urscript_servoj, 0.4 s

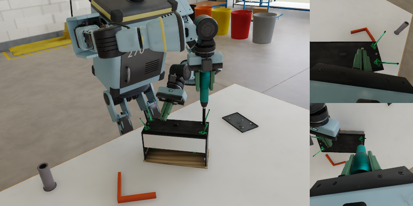R joints 116 15 -90 72 -84 94 -87, 560 -64 312, 2 0 -100, 58 82 1, 36. L joints 62 7 -65 101 -144 57 10, 446 -168 178, 33 -73 -59, -91 -41 0, 2. Torso joints 467. Base. Camera 1143 -685 716, -72 50 -48, 60 80 -7
servoj([2.0332, 0.2531, -1.5664, 1.2524, -1.4684, 1.6411, -1.5235]) # right
rq_move(171) # right
servoj([1.0896, 0.1194, -1.1358, 1.7632, -2.5103, 1.0006, 0.1791]) # left
rq_move(251) # left
set_torso([0.467])
set_base([0.000, 0.000, 0.0000])

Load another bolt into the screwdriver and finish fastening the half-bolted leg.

servoj([2.0276, 0.2497, -1.5729, 1.2481, -1.4704, 1.6430, -1.5246]) # right
rq_move(255) # right
servoj([1.0734, 0.1053, -1.1490, 1.7157, -2.5243, 0.9608, 0.1630]) # left
rq_move(255) # left
